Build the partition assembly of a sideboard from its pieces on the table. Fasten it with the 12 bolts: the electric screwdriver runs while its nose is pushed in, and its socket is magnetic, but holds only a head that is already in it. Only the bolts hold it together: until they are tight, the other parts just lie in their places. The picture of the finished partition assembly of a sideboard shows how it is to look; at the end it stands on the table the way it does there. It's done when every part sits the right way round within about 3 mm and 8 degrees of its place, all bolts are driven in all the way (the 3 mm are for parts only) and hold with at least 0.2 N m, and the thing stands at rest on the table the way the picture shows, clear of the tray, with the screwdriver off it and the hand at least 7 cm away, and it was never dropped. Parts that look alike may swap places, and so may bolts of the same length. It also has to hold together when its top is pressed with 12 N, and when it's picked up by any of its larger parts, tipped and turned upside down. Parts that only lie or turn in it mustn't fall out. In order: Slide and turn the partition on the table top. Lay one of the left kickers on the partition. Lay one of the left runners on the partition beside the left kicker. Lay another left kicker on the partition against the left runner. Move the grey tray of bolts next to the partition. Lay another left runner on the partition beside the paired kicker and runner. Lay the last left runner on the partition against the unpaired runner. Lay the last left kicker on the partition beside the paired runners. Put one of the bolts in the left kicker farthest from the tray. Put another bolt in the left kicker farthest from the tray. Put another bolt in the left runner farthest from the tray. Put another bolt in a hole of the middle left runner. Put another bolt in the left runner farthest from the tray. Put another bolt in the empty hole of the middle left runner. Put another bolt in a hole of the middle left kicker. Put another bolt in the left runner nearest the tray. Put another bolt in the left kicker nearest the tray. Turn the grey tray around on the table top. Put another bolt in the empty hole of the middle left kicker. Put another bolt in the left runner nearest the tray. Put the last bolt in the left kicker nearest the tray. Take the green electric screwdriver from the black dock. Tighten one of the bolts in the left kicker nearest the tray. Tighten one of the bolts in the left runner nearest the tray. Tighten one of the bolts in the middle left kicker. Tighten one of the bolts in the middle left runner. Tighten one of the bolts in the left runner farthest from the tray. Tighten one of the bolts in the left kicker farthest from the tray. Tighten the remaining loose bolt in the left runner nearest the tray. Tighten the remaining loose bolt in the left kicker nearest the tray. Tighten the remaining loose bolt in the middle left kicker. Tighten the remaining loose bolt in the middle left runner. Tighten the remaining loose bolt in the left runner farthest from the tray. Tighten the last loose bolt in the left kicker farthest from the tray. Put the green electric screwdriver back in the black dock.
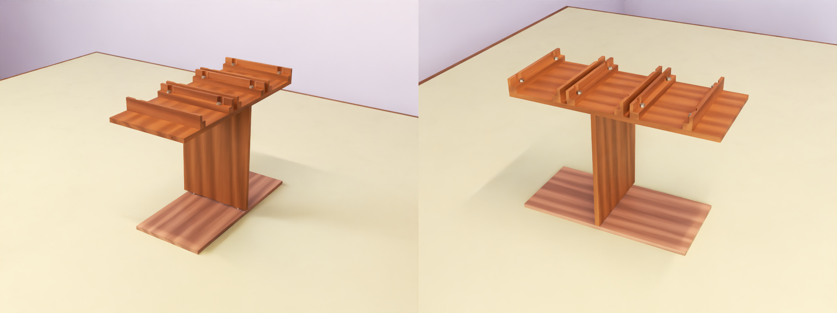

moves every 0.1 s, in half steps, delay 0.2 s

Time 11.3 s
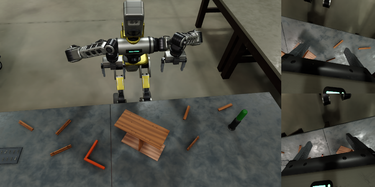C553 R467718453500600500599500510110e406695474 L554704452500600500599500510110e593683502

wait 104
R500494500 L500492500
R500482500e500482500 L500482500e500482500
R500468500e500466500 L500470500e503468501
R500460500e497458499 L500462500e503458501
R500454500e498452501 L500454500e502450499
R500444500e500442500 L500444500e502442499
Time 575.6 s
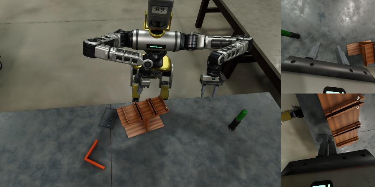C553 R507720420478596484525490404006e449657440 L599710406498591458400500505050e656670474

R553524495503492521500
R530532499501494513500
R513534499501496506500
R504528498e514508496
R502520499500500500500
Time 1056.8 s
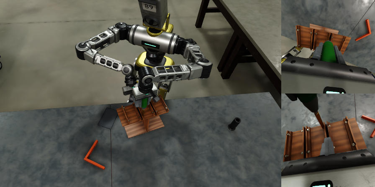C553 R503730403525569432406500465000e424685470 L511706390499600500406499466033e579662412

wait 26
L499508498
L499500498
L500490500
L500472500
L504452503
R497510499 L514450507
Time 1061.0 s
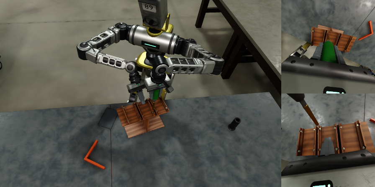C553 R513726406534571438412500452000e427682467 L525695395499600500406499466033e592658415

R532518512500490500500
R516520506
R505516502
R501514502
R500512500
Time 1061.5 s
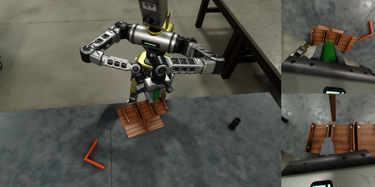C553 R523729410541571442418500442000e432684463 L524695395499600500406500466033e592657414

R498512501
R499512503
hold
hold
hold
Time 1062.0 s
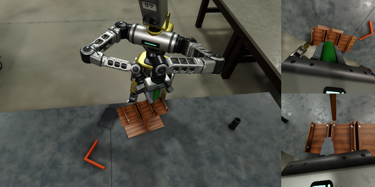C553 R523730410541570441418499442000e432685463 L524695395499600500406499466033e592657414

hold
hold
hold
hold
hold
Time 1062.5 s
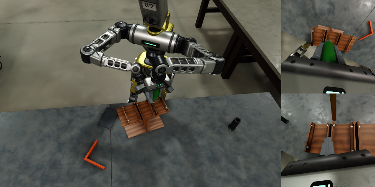C553 R523730410541570441418499442000e432685463 L524695395499600500406500466033e592657414

hold
hold
hold
hold
hold
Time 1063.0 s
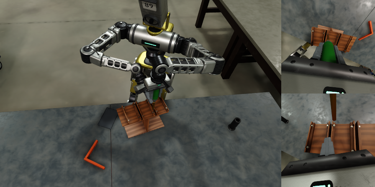C553 R523730410541569441418499442000e432685463 L524695395499600500406499466033e592657414

hold
hold
hold
hold
hold
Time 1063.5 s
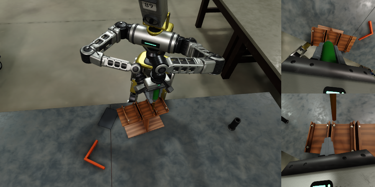C553 R523730410541569441418499442000e432685463 L524695395499600500406499466033e592657414

hold
hold
hold
hold
hold
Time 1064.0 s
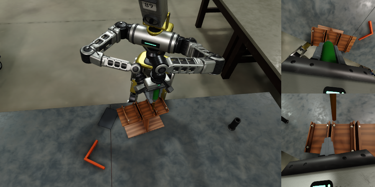C553 R523730410541569441418499442000e432685463 L524695395499600500406499466033e592657414

hold
hold
hold
hold
hold
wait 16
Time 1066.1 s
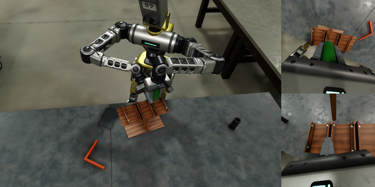C553 R523730410541569441418499442000e432685463 L524695395499600500406499466033e592657414

hold
hold
hold
hold
hold
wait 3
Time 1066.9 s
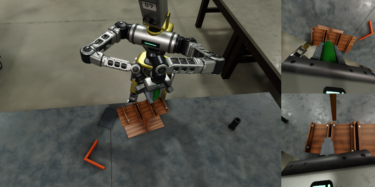C553 R523730410541569441418499442000e432685463 L524695395499600500406499466033e592657414

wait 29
L499504498
L501512497
L501522497
L502528499
L502526499
L499518498
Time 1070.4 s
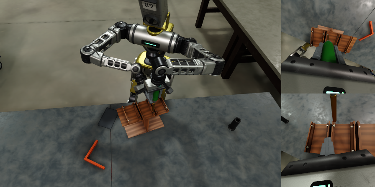C553 R523730410541570441418499442000e432685463 L524698395499600500406499466033e593658414

L499512498
L500508500
L502506499
L502506499
hold
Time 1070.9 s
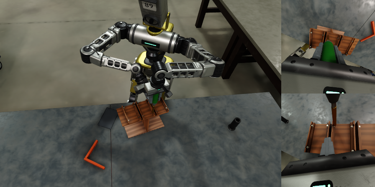C553 R523730410541569441418499442000e432685463 L525703395499600500406499466033e593660413

L500506500
hold
hold
L502506499
L500508500
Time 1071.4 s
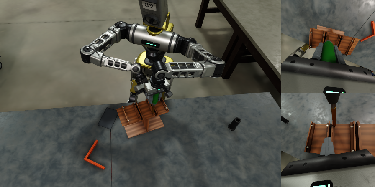C553 R523730410541569441418499442000e432685463 L525703395499600500406499466033e594660413

hold
hold
L500508500
hold
hold
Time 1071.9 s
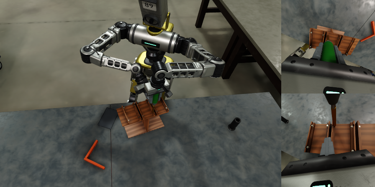C553 R523730410541569441418499442000e432685463 L525704395499600500406499466033e594661413

L501508497
hold
L501510497
hold
L501512497
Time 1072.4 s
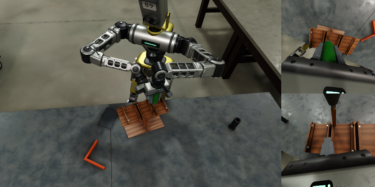C553 R523730410541569441418499442000e432685463 L525704395499600501406499466033e594661413

hold
L500512496
hold
L500512496499500498500
hold
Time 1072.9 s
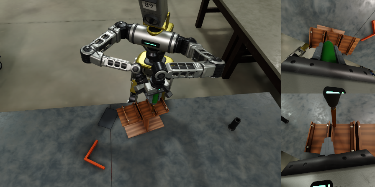C553 R523730410541569441418499442000e432685463 L525704395499600501406499466033e594661413

hold
hold
hold
hold
hold
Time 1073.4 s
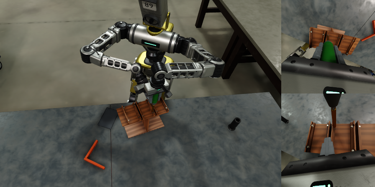C553 R523730410541569441419499442000e432685463 L524704396499600501406500466033e594661413

hold
hold
hold
hold
hold
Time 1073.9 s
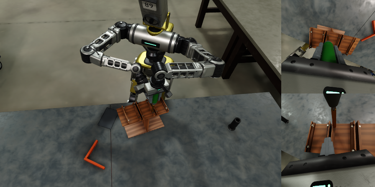C553 R524730410541569441419499442000e432685463 L524704395499600501406500466033e594661413

hold
hold
hold
hold
hold
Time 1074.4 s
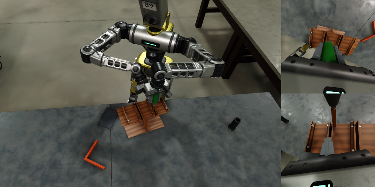C553 R524730410541569441419499442000e432685463 L524704395499600500406500466033e593661413

hold
L501508497
L500500496
L502488495
L500468496
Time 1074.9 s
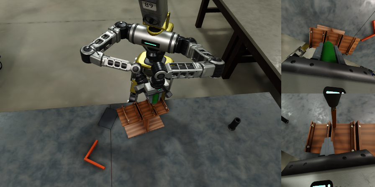C553 R523730410541569441418499442000e432685463 L524704396499600502406500466033e593661413

L498454496
L497450499
L500454500
L502464499
L502476499
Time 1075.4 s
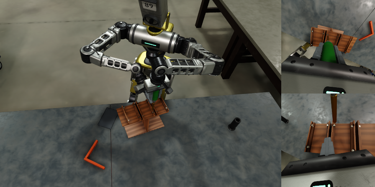C553 R523730410541570441418499442000e432685463 L524696395500600500406500466033e592657414

L500488500
hold
L500498500
hold
hold
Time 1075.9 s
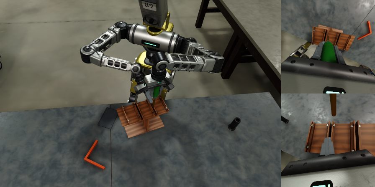C553 R523730410541570441418499442000e432685463 L524690395500600500406500466033e591655415

hold
hold
hold
hold
hold
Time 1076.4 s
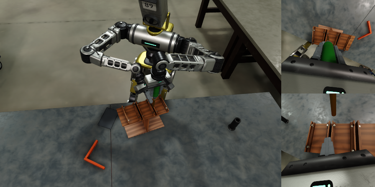C553 R523730410541570441418499442000e432685463 L524690395500600500406500466033e591655415

hold
hold
hold
hold
hold
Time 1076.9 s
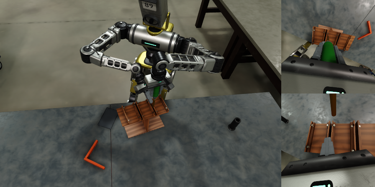C553 R523730410541570441418499442000e432685463 L524690395500600500406500466033e591655415

hold
hold
hold
hold
hold
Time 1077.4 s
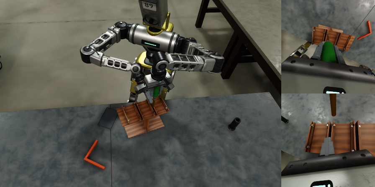C553 R523730410541570441418499442000e432685463 L524690395500600500406500466033e591655415

hold
hold
hold
hold
hold
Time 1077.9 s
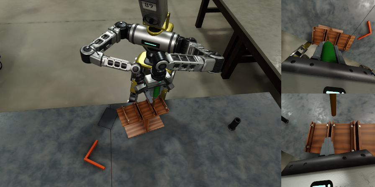C553 R523730410541570441418499442000e432685463 L524690395500600500406500466033e591655415

hold
hold
hold
hold
hold
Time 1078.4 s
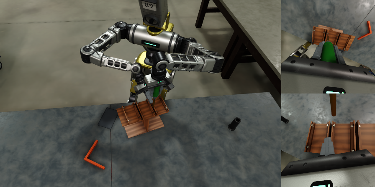C553 R523730410541570441418499442000e432685463 L524690395500600500406500466033e591655415

hold
hold
hold
hold
hold
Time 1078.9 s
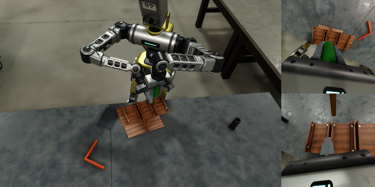C553 R523730410541570441418499442000e432685463 L524690395500600500406500466033e591655415

hold
hold
hold
hold
hold
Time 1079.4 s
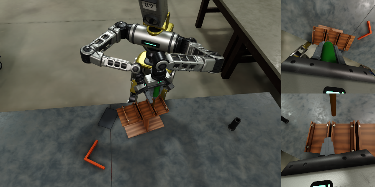C553 R523730410541570441418499442000e432685463 L524690395500600500406500466033e591655415

hold
hold
hold
hold
hold
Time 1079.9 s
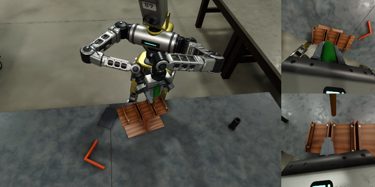C553 R523730410541570441418499442000e432685463 L524690395500600500406500466033e591655415

hold
hold
hold
hold
hold
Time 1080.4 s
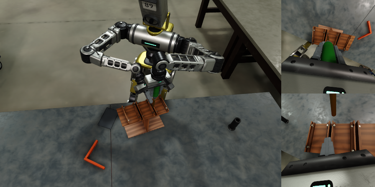C553 R523730410541570441418499442000e432685463 L524690395500600500406500466033e591655415

hold
L499500498
L500506500
L500514500
L502522499
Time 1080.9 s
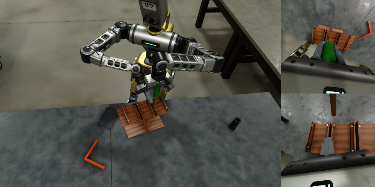C553 R523730410541570441418499442000e432685463 L524690395500600500406500466033e591655415

L501528497
L501532497
L501532497
L499528498
L498522501
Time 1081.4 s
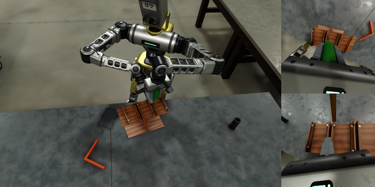C553 R523730410541570441418499442000e432685463 L525697395500600500406500466033e592658414

L500514500
L501510502
L501508502
L500508500
hold
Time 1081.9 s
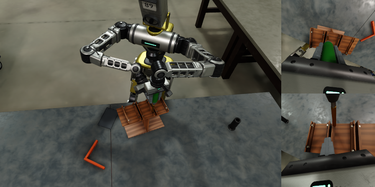C553 R523730410541570441418499442000e432685463 L524703395500600500406500466033e593661413

L501506497
hold
hold
L501506497
hold
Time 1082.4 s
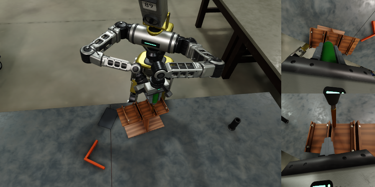C553 R523730410541570441418499442000e432685463 L525703395500600501406500466033e593661413

L501508497
hold
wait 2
L502506499
hold
hold
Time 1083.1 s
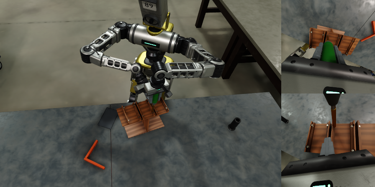C553 R523730410541570441418499442000e432685463 L525704395499600500406500466033e593661413

L501508497
hold
L501510497
hold
L500510496
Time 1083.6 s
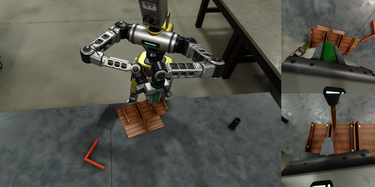C553 R523730410541570441418499442000e432685463 L525704395499600500406499466033e594661413

hold
L501510497
L502512495
hold
hold
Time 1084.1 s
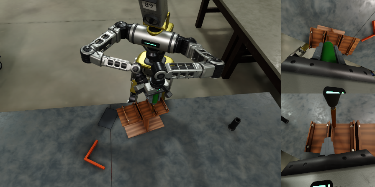C553 R523730410541570441418499442000e432685463 L525704395499600501406500466033e593661413

hold
L501510497
hold
hold
hold
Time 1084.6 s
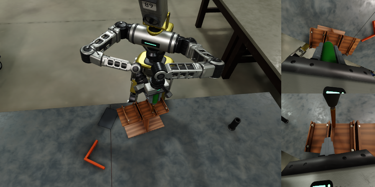C553 R523730410541570441418499442000e432685463 L524704395499600501406500466033e593662413

hold
hold
hold
hold
hold
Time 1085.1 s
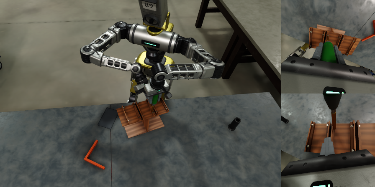C553 R523730410541570441418499442000e432685463 L524705395499600502406500466033e594662413

hold
hold
hold
hold
hold
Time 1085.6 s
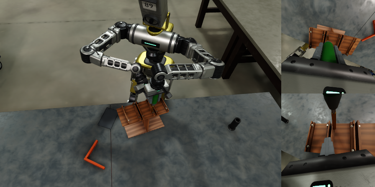C553 R523730410541570441418499442000e432685463 L524706395499600502406500466033e594662413

hold
L503496496
L505486496
L503472496
L503458496
